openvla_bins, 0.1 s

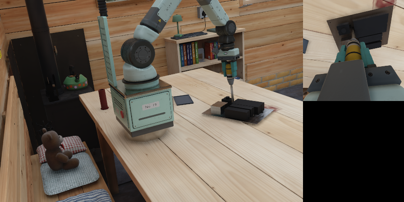R 388 -133 1576, 16 95 27, 73 7 -68, 35. Camera 622, -11 -94 -33

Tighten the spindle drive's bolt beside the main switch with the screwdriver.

128 131 129 129 128 128 0
